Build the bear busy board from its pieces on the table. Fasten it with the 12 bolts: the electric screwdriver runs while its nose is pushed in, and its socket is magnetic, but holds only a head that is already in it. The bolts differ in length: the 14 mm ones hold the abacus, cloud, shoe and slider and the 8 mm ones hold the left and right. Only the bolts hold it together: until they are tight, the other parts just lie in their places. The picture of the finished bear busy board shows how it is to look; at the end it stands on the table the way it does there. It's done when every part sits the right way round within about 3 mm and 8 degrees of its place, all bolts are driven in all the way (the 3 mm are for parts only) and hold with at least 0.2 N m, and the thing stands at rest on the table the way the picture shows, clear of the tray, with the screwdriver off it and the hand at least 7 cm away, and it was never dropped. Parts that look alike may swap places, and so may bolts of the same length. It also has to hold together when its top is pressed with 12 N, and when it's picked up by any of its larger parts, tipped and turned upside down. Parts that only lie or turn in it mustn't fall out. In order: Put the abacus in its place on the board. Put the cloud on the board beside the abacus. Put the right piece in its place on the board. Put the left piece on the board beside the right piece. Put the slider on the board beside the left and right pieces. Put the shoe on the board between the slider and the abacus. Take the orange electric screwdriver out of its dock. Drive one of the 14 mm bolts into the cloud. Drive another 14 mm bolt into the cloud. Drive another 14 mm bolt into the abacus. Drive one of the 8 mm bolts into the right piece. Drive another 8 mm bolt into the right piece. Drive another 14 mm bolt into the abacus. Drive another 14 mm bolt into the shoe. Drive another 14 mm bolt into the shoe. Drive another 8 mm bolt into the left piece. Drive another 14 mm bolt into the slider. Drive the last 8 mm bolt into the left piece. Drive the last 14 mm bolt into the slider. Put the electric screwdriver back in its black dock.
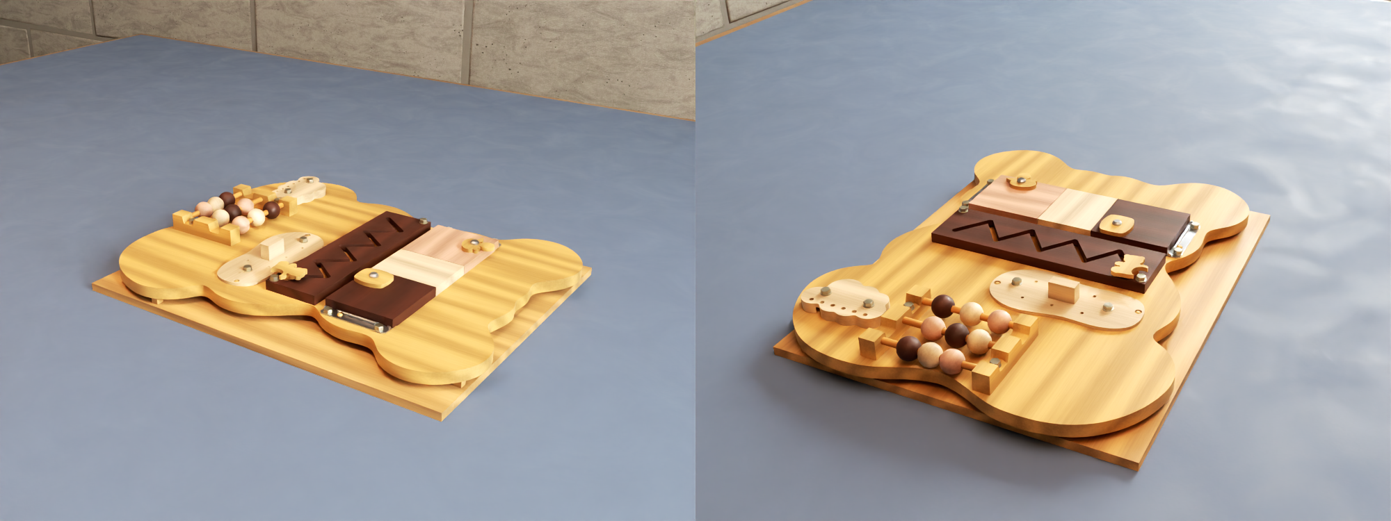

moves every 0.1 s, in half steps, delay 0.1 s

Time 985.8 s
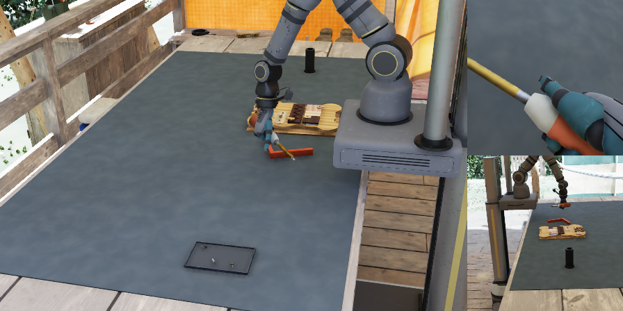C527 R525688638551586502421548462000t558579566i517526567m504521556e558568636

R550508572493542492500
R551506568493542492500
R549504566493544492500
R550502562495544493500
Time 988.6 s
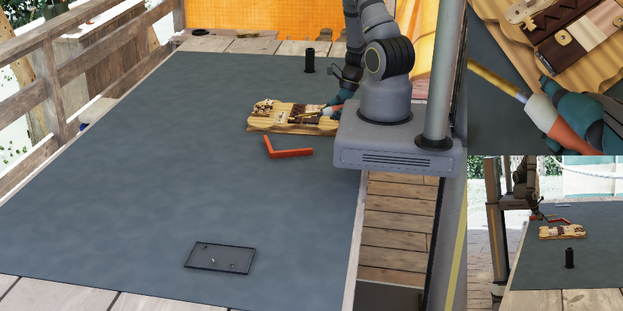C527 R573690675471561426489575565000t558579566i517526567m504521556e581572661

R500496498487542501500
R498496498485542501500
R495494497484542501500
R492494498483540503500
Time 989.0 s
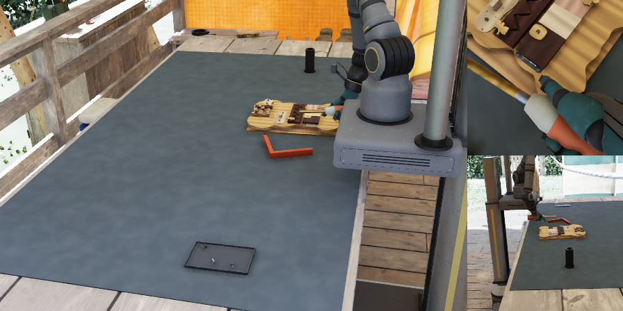C527 R573689675451554431505580559000t558579566i517526567m504521556e582573662

R490492500483540503500
R489490502481540502500
R489486502479540502500
R487484503477540501500
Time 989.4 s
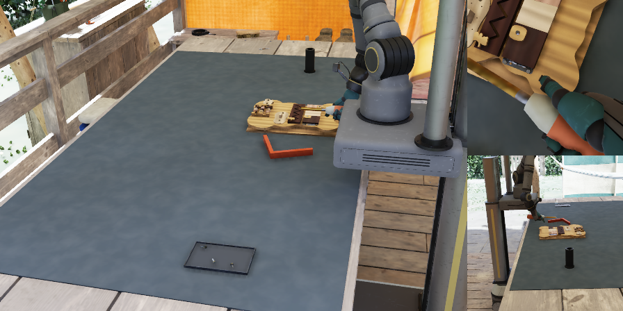C527 R571688675434546440518587547000t558579566i517526567m504521556e583573662

R485482505477538503500
R484482509475536503500
R483480511473536502500
R483478513473536502500
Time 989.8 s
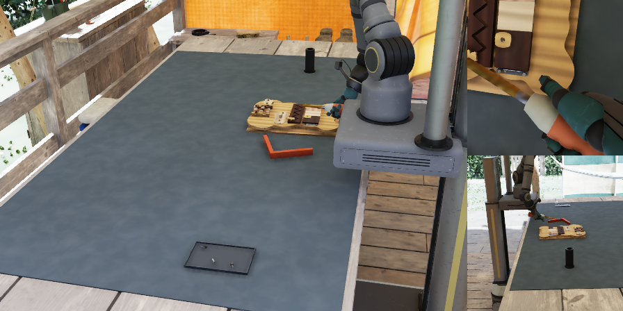C527 R568685677420536452525593528000t558579566i517526567m504521556e583573662

R483474515473536502500
R482472517471534502500
R484470519471532502500
R483470521469532502500
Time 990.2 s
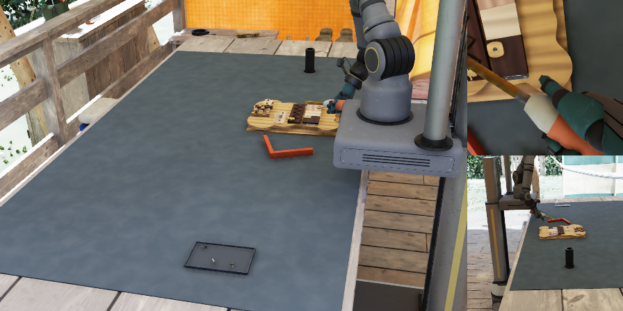C527 R565680680410527466527596505000t558579566i517526567m504521556e583572662

R484470525469532502500
R484470529467532501500
R485470532467530501500
R485468534467530501500
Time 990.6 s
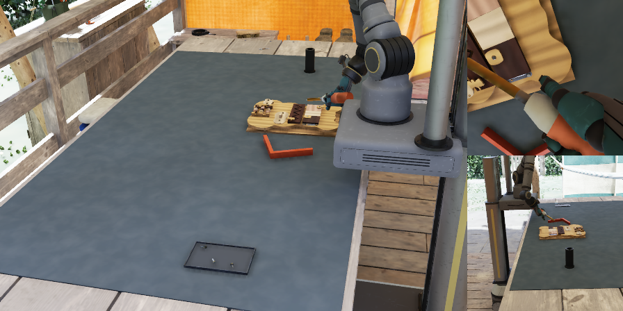C527 R562674685404520480524595480000t558579566i517526567m504521556e582572661

R486468536467530501500
R488468538465530501500
R489470541465528501500
R491472543465528501500
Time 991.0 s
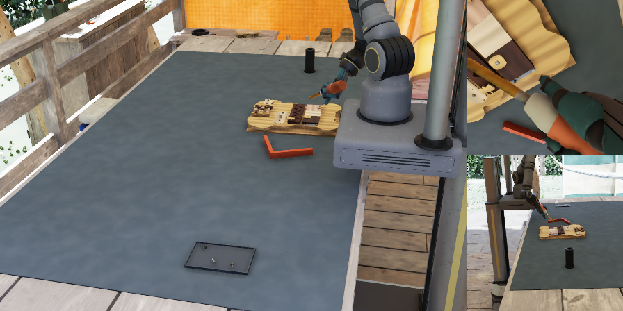C527 R559669692402517495517588456000t558579566i517526567m504521556e582573662

R490474545465528501500
R492476547465528501500
R493478552463526500500
R495482554463526500500
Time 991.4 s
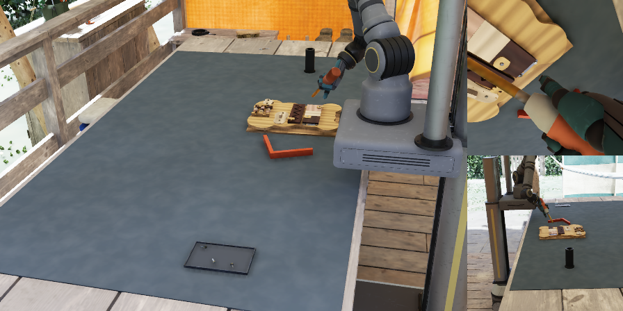C527 R557664700402516508507576435000t558579566i517526567m504521556e582575664

R495486550465524499500
R497492534478518499500
R499496516
hold
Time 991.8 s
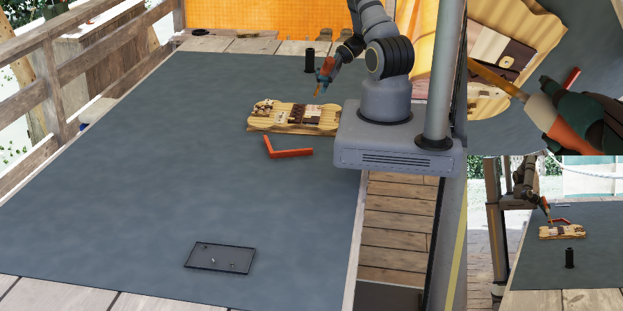C527 R557662710404519519497561421000t558579566i517526567m504521556e583579668

hold
hold
R498498500498500500500
hold
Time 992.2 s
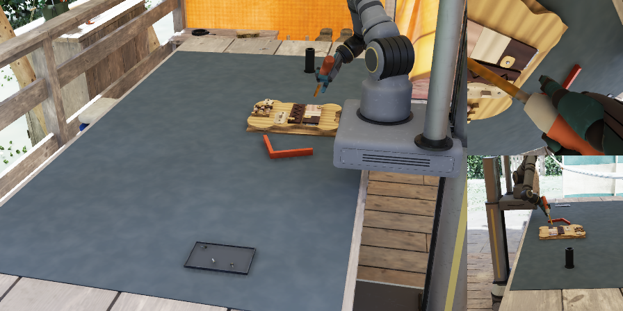C527 R557662710404519520496560420000t558579566i517526567m504521556e583580668

hold
R500496508494504499500
R500494529482512498500
R500494547470520498500
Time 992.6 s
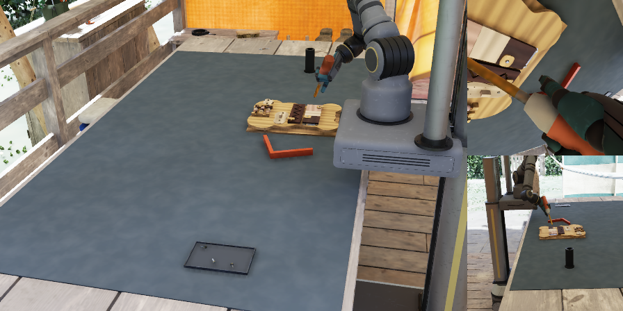C527 R557661711404519521494558419000t558579566i517526567m504521556e583580668

R502494558464524496500
R503496562462526498500
R505496564462526498500
R506498567462526498500
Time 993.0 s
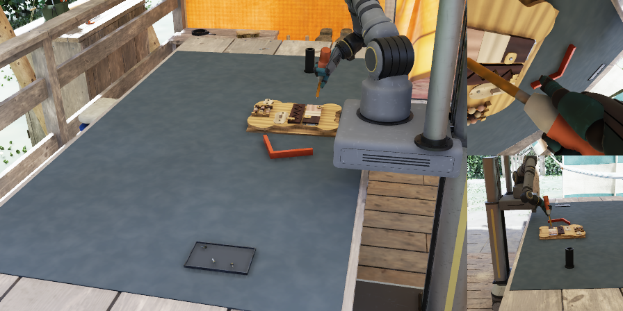C527 R558661722408526529482538409000t558579566i517526567m504521556e585586673

R509498565462524498500
R509502563464524498500
R509508561465524499500
R508516551472520498500
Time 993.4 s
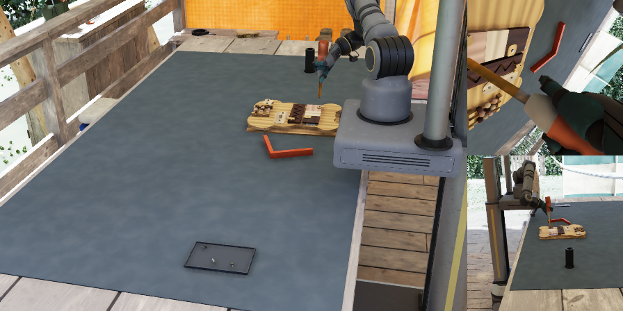C527 R559662734413535535469516406000t558579566i517526567m504521556e589595678

R507528536480516498500
R506530520488510497500
R502520509
hold
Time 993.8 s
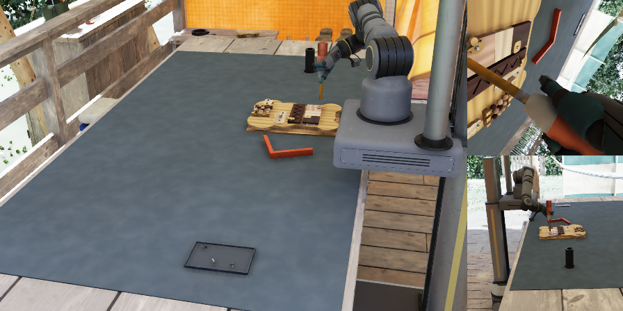C527 R561667741416540537461505408000t558579566i517526567m504521556e593605681

hold
hold
hold
R500498498500500500500
hold
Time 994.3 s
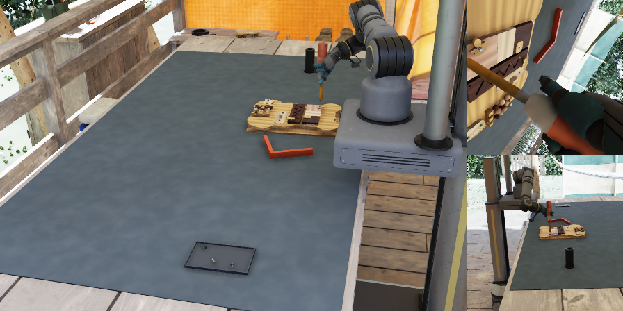C527 R561667741417540538461505408000t558579566i517526567m504521556e593606681

hold
hold
R498498500
hold
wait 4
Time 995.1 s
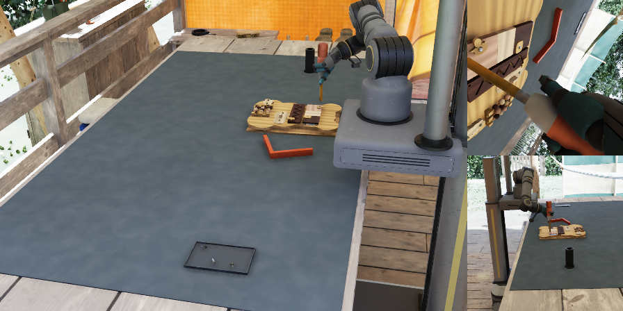C527 R561667741416540538461505408000t558579566i517526567m504521556e593606681

hold
hold
hold
hold
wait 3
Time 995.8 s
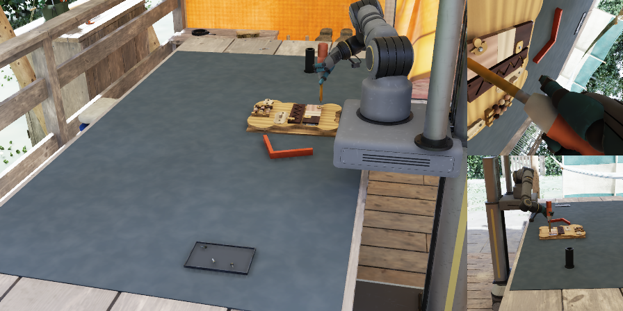C527 R561667741416540538461505408000t558579566i517526567m504521556e593606681

hold
hold
hold
hold
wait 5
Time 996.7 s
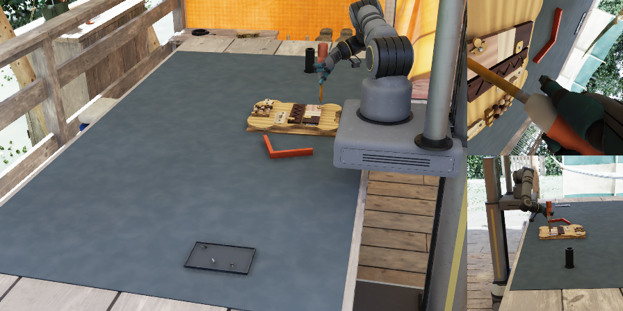C527 R561667741416540538461505408000t558579566i517526567m504521556e593606681

hold
R500502498
R500506498
R500510498
R500510500
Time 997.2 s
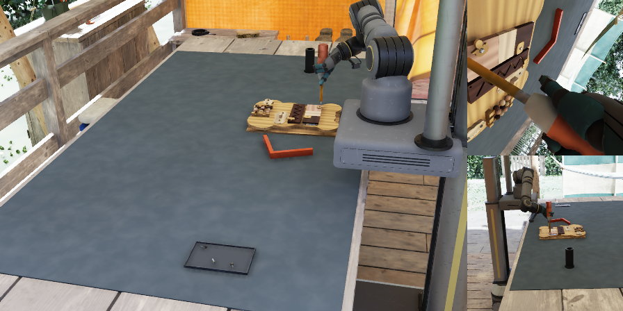C527 R561668741416540538461505408000t558579566i517526567m504521556e593607681

R500510500
R500510500
R498510500
R498512500
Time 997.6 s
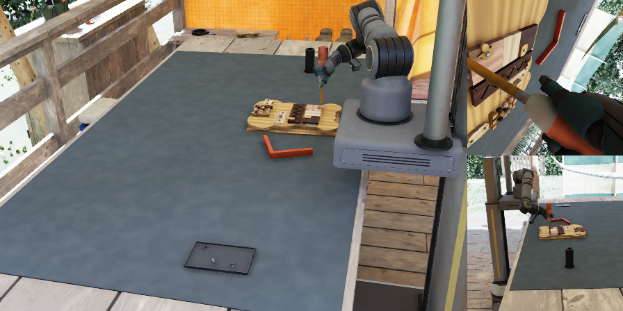C527 R561670741416540538461505408000t558579566i517526567m504521556e594608682

R498512498
R500510498
R498498500
R498496500
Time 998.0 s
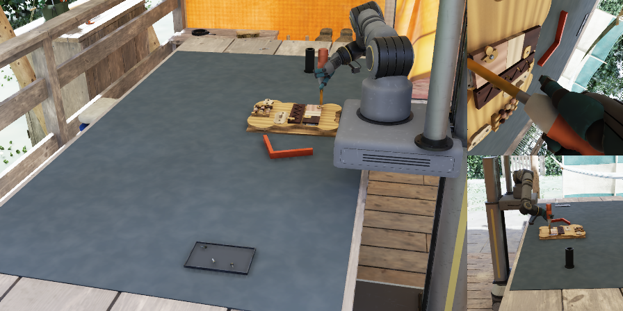C527 R561672741416540538461505408000t558579566i517526567m504521556e594610682

hold
hold
hold
hold
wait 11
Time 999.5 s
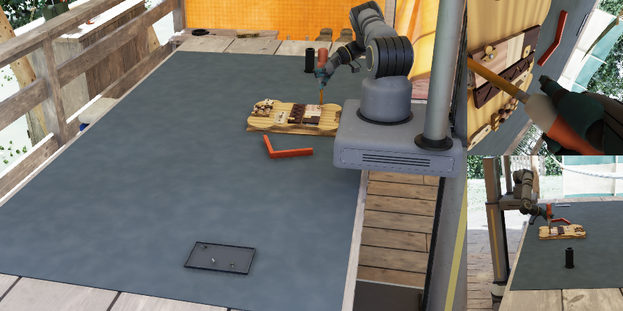C527 R561672741416540538461505408000t558579566i517526567m504521556e594610682

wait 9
R500504500
R500508500
R500510500
hold
hold
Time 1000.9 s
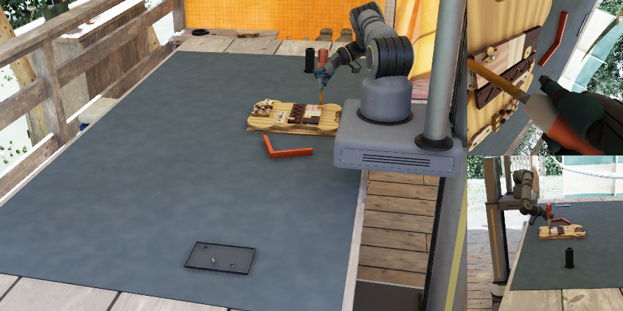C527 R561672741416540538461505408000t558579566i517526567m504521556e594610682

hold
hold
hold
hold
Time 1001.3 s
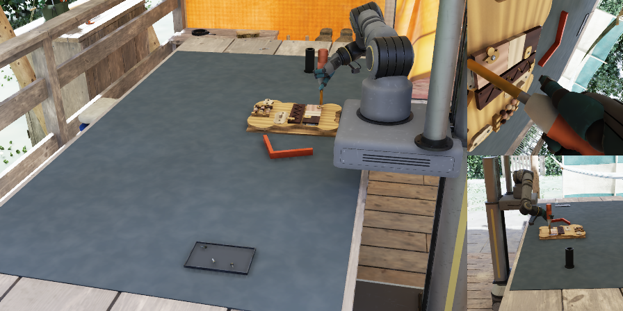C527 R561672741417540538461505408000t558579566i517526567m504521556e594610682

hold
hold
hold
R498506498
